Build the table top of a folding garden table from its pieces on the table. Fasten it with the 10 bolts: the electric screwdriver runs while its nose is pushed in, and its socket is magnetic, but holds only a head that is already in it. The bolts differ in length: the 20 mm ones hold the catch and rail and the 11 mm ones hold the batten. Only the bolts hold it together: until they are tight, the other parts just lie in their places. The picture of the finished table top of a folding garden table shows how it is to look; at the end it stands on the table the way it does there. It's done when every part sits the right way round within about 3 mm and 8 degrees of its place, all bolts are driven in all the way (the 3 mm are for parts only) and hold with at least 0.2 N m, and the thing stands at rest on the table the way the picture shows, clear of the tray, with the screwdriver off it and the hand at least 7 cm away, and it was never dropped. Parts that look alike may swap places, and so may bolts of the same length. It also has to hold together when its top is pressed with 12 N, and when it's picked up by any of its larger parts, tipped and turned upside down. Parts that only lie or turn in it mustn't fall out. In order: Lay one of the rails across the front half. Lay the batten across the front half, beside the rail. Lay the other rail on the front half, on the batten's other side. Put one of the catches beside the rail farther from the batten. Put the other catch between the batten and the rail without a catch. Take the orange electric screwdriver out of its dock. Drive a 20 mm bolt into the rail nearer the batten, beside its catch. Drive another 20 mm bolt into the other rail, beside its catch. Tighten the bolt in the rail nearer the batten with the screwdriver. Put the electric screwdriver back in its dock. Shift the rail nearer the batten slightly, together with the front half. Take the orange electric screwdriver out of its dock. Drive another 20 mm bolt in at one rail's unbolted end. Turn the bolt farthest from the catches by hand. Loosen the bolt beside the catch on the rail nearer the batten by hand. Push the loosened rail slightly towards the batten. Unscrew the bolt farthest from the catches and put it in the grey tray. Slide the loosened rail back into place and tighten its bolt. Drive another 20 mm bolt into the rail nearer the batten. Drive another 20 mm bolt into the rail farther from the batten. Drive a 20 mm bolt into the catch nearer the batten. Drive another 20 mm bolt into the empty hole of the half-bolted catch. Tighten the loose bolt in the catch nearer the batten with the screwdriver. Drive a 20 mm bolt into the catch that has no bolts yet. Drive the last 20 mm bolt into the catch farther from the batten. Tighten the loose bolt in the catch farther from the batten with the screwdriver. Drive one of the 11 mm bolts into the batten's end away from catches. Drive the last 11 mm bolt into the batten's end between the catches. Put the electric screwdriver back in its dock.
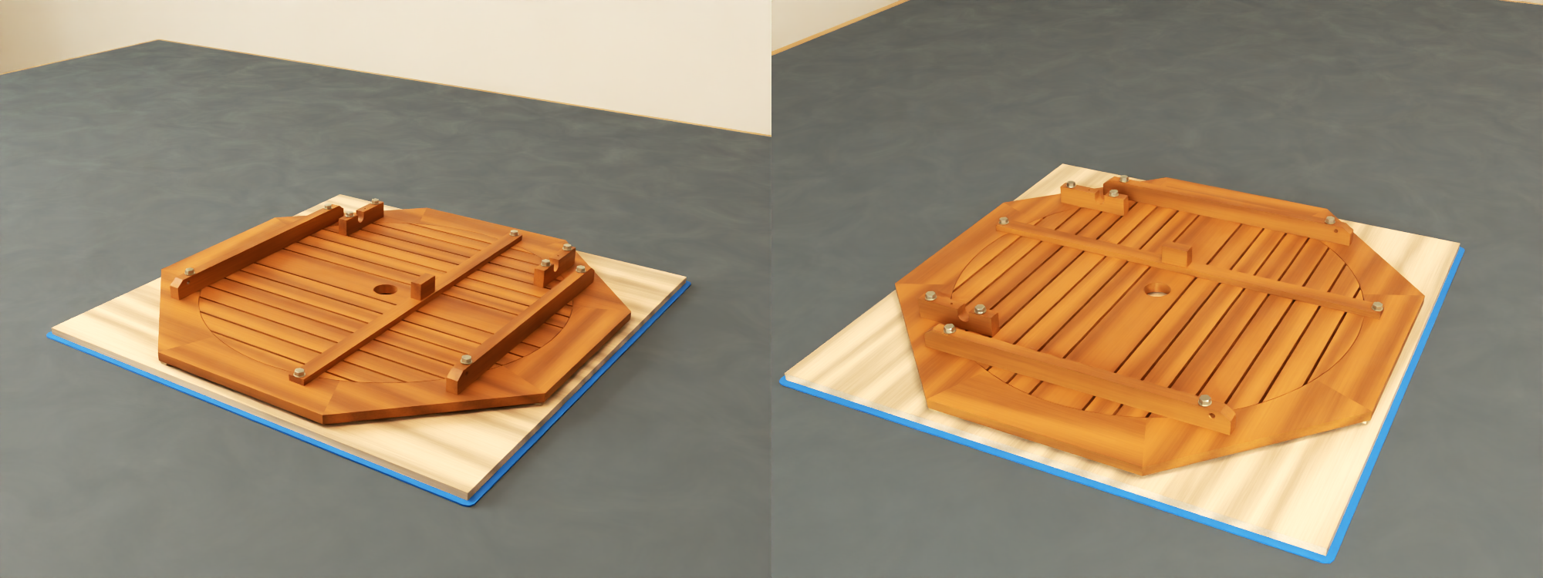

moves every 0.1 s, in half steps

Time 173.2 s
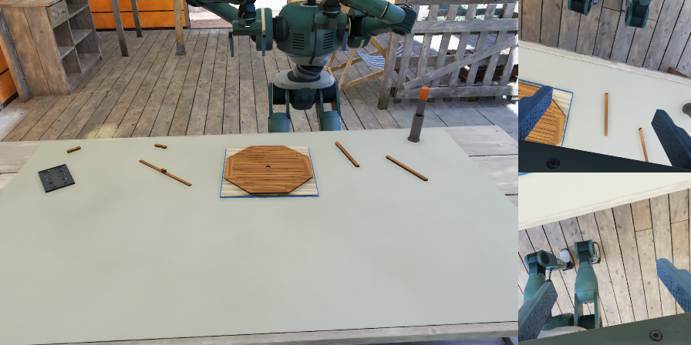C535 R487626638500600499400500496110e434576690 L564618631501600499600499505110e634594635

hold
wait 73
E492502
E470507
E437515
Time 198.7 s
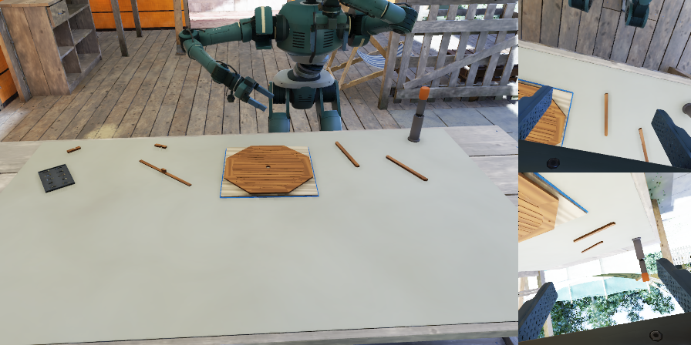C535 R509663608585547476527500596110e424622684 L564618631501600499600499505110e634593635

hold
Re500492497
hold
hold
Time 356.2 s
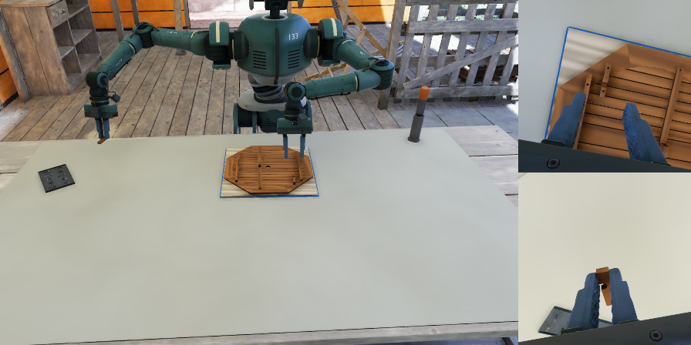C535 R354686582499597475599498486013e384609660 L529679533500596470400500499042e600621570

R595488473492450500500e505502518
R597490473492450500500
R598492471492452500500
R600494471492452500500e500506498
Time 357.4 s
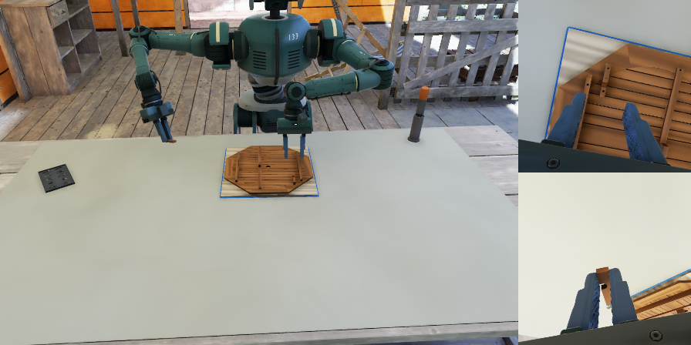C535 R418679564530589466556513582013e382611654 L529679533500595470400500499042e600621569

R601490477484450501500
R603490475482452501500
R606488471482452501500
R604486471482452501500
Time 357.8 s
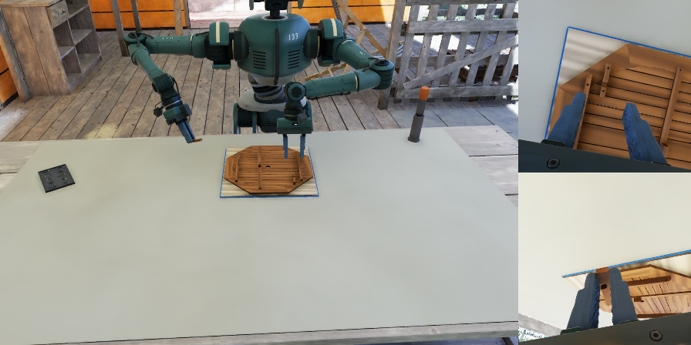C535 R441677558541585468522525594013e380614640 L529679533500596470400500499042e600621569

R603488473480452501500e502504416 L500498500502502502484
R601492473478452501500 L500492502504506508500
R601494475480452501500e512502409 L502484504507512516500
R599494475480454499500 L504474508515522527500
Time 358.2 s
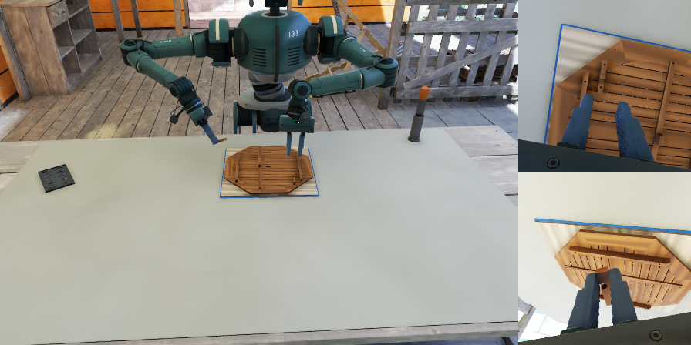C535 R463675552552581472487539591013e381615621 L529676534490596475401491506026e603620571

R599490473478454499500e527502407 L504460508518528535500
R599490475476454499500 L506456510522532541500e558518535
R599488473476454499500e538504410 L506450510526532545500
R601488475476454497500 L508448510528532543500
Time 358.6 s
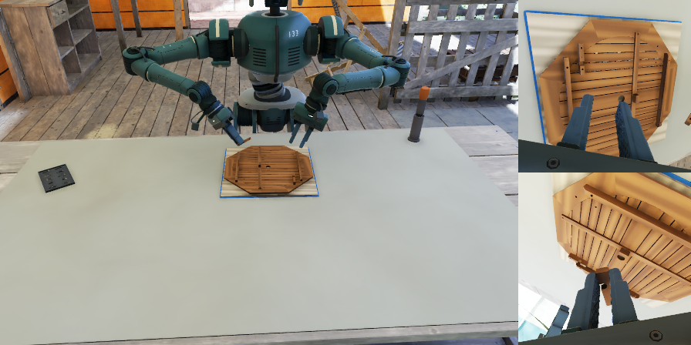C535 R485673546561576479458554573013e389617601 L530667536457590498412458524026e615623578

R601486475476454497500 L506448510528530541500
R603488477476454497500e560508419 L503456514530526538500
R601488477474456497500 L497468516526522533500
R593488481476460495500 L489486515519516523500
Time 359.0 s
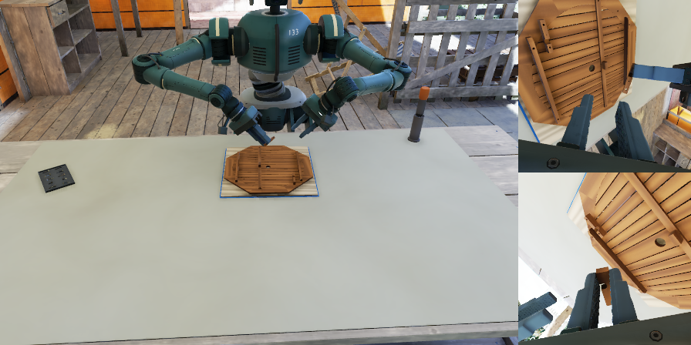C535 R508670541569572487439566544013e402618583 L530659538437573524432432527026e617626580

R579492484480466495500 L485500513511508513500
R553492487486476497500 L488504507506504506500
R528494491492486498500 L494508504
R512496495
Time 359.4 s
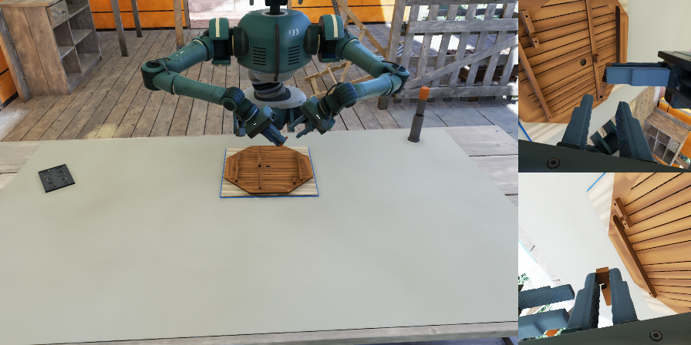C535 R518669538572569492435571527013e411621575 L528660540434570529436428526026e615629580

hold
hold
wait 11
L498502500
L496506502
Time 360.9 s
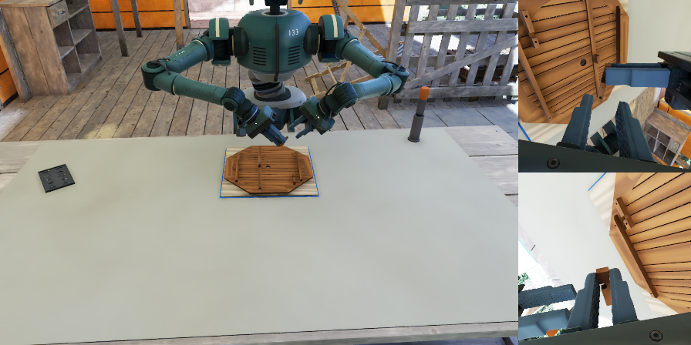C535 R518669538572569492435571528013e411621575 L528660540434570529435428526026e615629580

L492512504
L488518507
L482524509
L480528509
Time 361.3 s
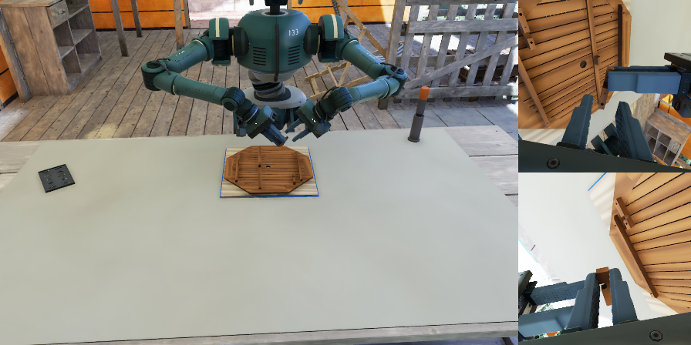C535 R518669538572569492435571528013e411621575 L524664542435570529435428526026e614631580

L480526509
L484520507
L488514505
L492508504
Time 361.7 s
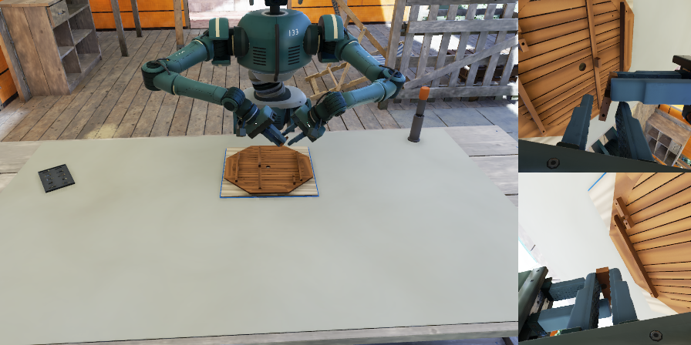C535 R518669538572569492435571528013e411621575 L521668543435570529435428526026e612633579

L494504502
hold
hold
L500500500500500500474
hold
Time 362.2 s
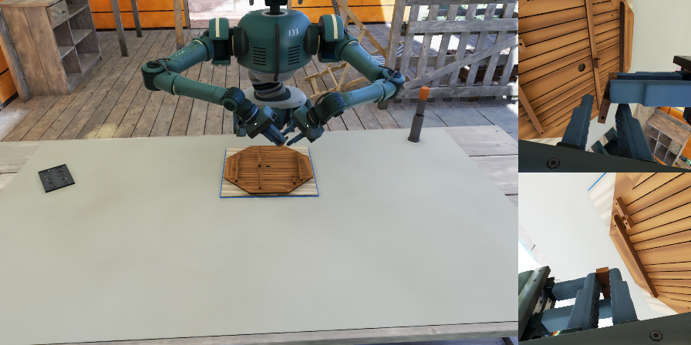C535 R518669538572569492435571528013e411621575 L521669543435570529435428526024e612633579

hold
hold
hold
hold
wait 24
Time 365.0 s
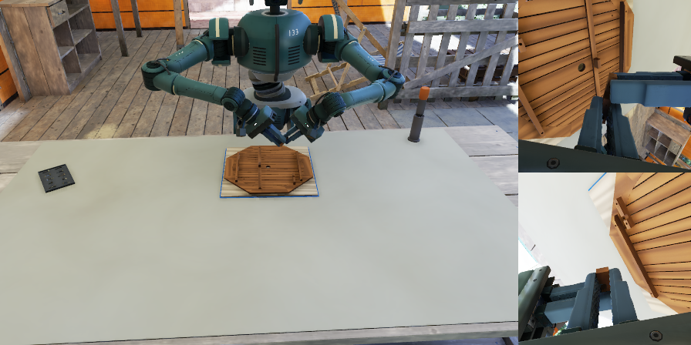C535 R518669538572569492435571528013e411621575 L521669543435570529435428526007e612633579

R500500500500500502515
hold
hold
hold
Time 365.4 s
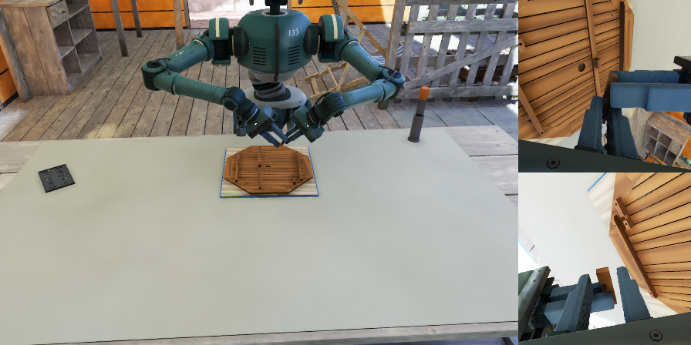C535 R518669538571570492435570528028e411621574 L521669543435570529435428526007e612633579

hold
R496494500
R490488500
R476478501
R464470502500502502500
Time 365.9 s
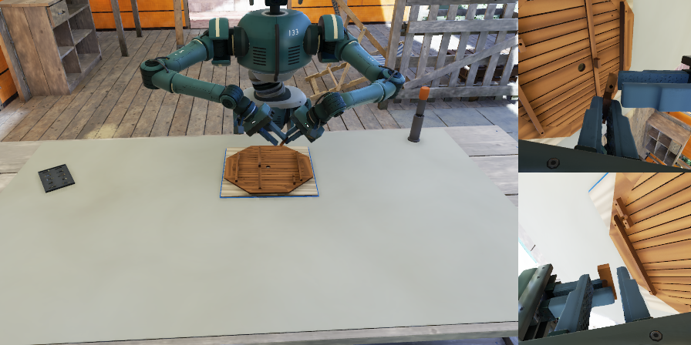C535 R515666538571570492435570528028e409620576 L521669543435570529435428526007e612633579

R448470497500506508500
R436476495501510514500
R424486492503516518500
R414494490505520522500
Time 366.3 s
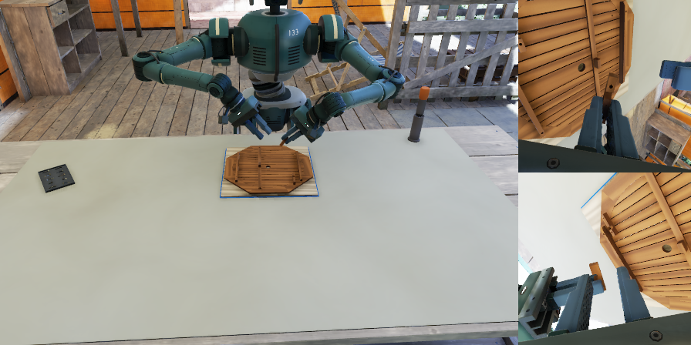C535 R502661538564576487431564534028e402615582 L521669543435570529435428526007e612633579

R409502488507520526500
R405508485507522526500e475474529
R401514483509522526500
R401516483509522526500
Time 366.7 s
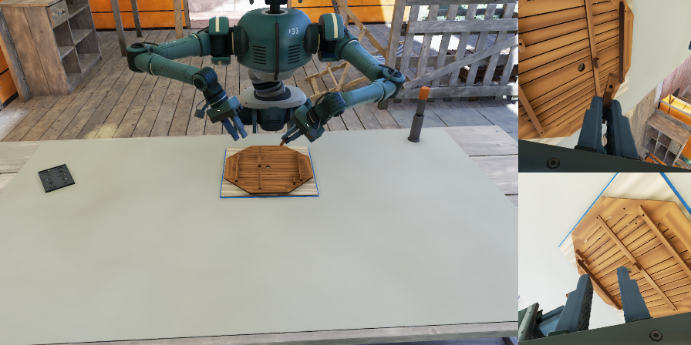C535 R481662535546587483427548548028e396610589 L521668543435570529435428526007e612633579

R401518481511524527500
R401516481513524527500
R401518485513524525500
R403520487513524525500
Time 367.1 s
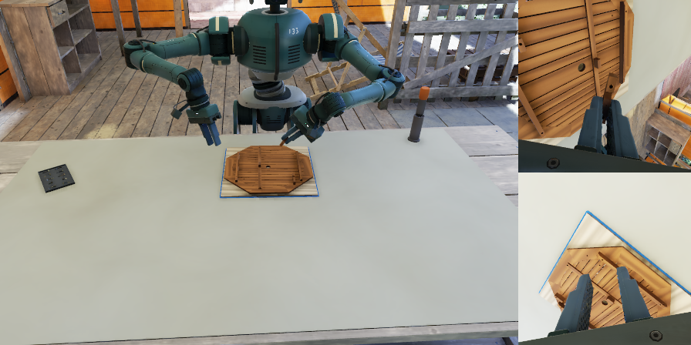C535 R459666531525596484429529565028e393609593 L521669543435570529435428526007e612633579

R403518487515524525500
R403516487517524523500e500490500
R408512488517524521500 Le502504498
R418510490515522519500e504494494
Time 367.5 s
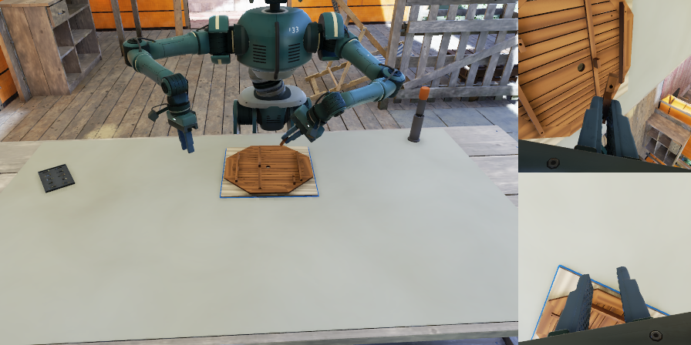C535 R438669529507600493440509579028e393608594 L520669543435570529435429527007e612633579

R442508493511516513500
R464502494506510508500
R480504499504504504500
hold
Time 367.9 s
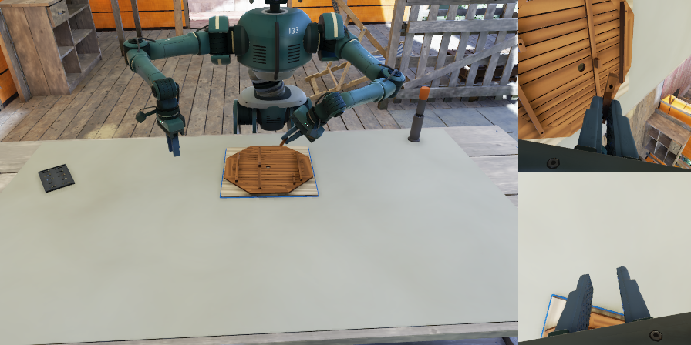C535 R428670528500600499446500584028e393607593 L521669543435570529435428526007e612632579

hold
hold
hold
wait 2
B500496500
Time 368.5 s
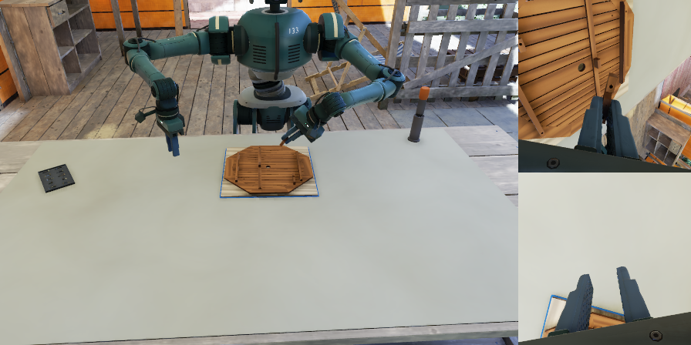C535 R428670528500600499446500584028e393607593 L521669543435570529435428526007e612632579

B500490500
B500483500
B500477500
B500473500
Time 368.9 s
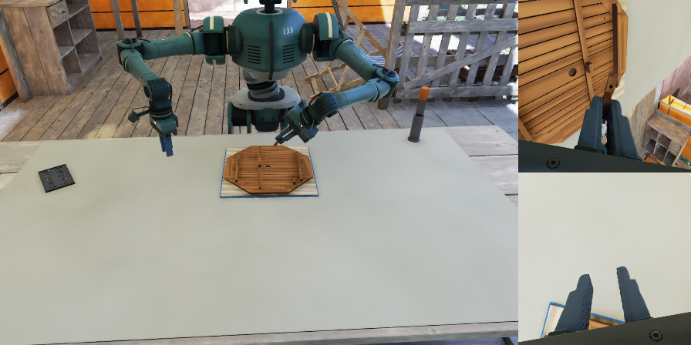C535 R422670527499600499446500584028e386607593 L514669543434570529435428526007e605632579

B500469500
B500467499
B500466499
B500466500
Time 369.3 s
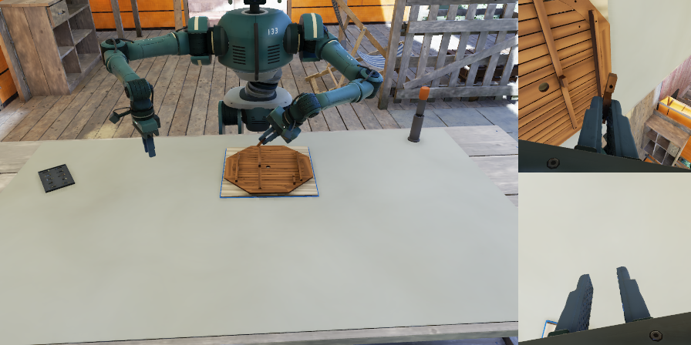C535 R407670527500600499446500584028e372607592 L499669542435570529435428527007e591632578

B500468500
B500471500
B500476500
L502500500 B500481500
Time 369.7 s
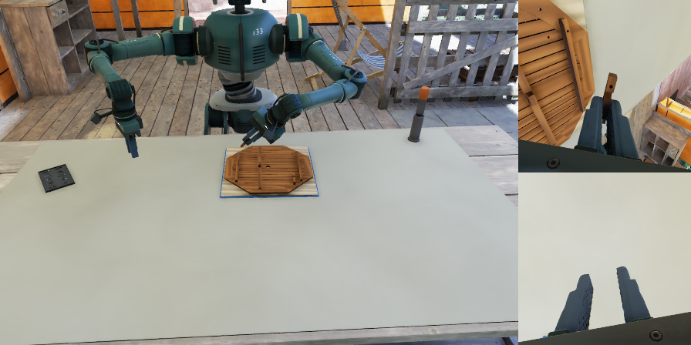C535 R394670526500600499446500584028e359607591 L487669542435570529435429527007e578632577

B500487500
B500493500
hold
hold
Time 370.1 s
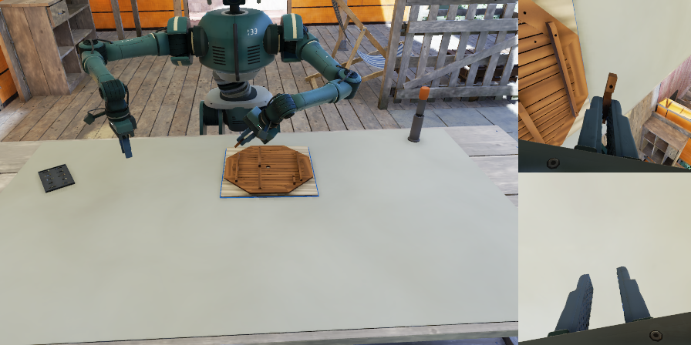C535 R391670526500600499446500584028e356607591 L483669541435570529435429527007e575632577

hold
hold
hold
hold
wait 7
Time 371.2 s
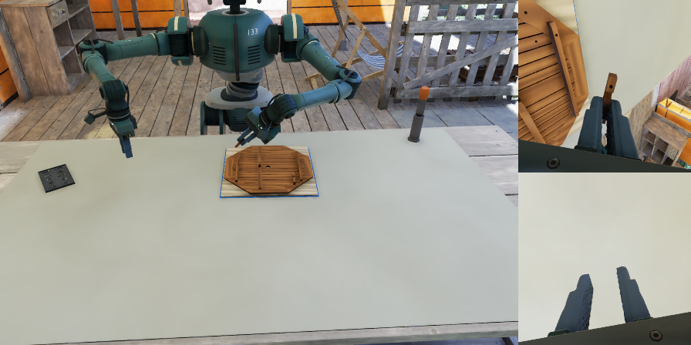C535 R391670526500600499446500584028e356607591 L483669541435570529435428527007e575632577

L500502498496504500500
L500504498490510500500
L500508494480522501500
L500512490470534501500
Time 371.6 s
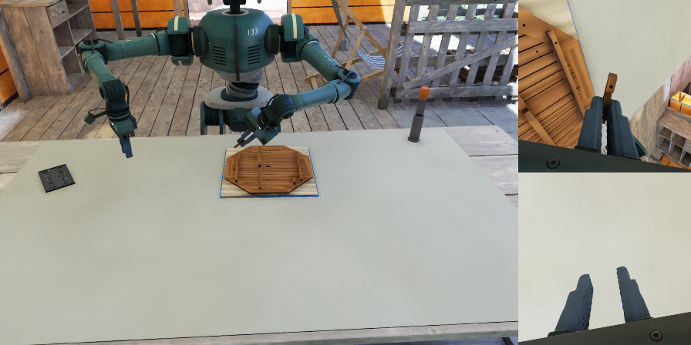C535 R391670526500600499446500584028e356607591 L483670540438573529440432542007e574632577

L501514488464540500500
L501516486462546500500
L501516484462550500500
L501518484462550498500
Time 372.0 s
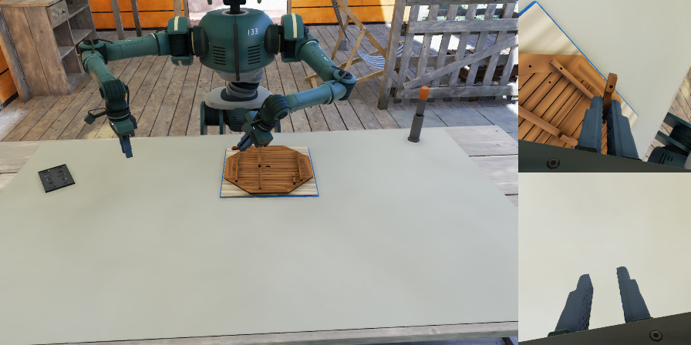C535 R391670526500600499446500584028e356607591 L483673537448581527462449577007e569632574

L501518484464550498500
L501514484466552498500
L501514484466552498500
L501516484468552498500
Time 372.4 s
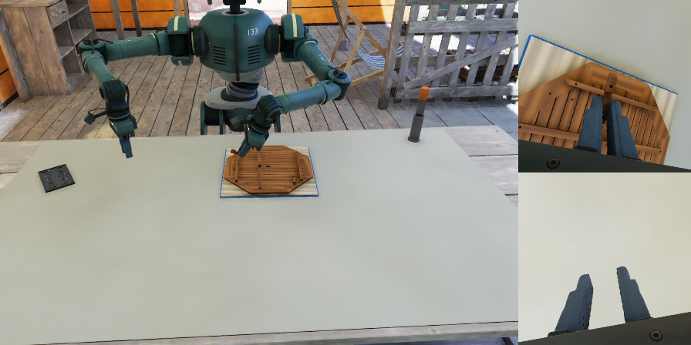C535 R391670526500600499446500584028e356607591 L482676534459588523496472596007e564631571

L503516484470552497500
L503516486470554497500
L501516486472556497500
L501514484472556495500
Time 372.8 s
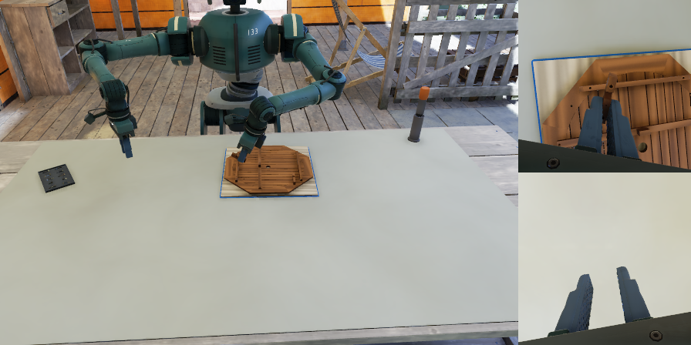C535 R391670526500600499446500584028e356607591 L482679531470593519536493593007e560629569

L501514484474556493500
L503516484476558493500
L503516486478558493500
L501516486478558493500
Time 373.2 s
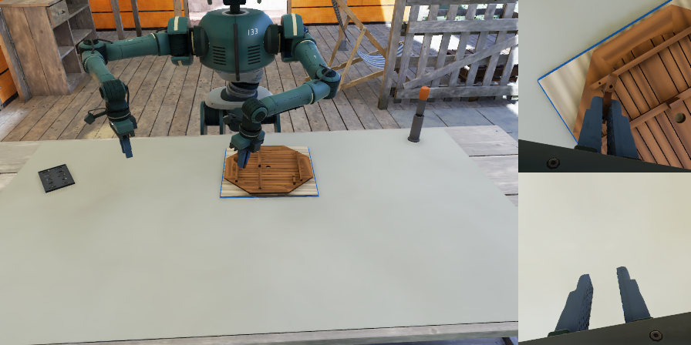C535 R391670526500600499446500584028e356607591 L483683529481598512572505570007e555628567

L501516486480558491500
L503516486482558489500
L505516488484558489500
L503516488484558489500
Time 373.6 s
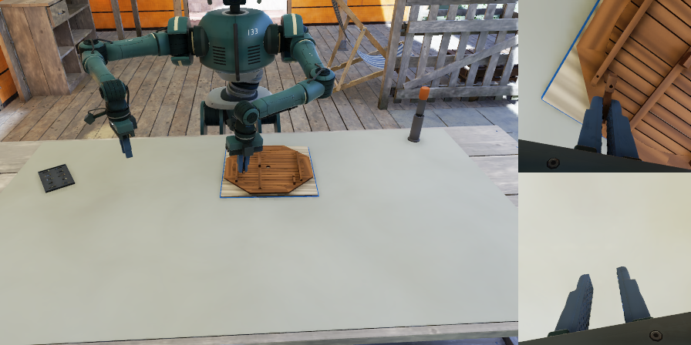C535 R391670526500600499446500584028e356607591 L483687526493600505595505531007e550626566

L502518490486552489500
L502522494490544490500
L502526496494530492500
L502530500496516496500
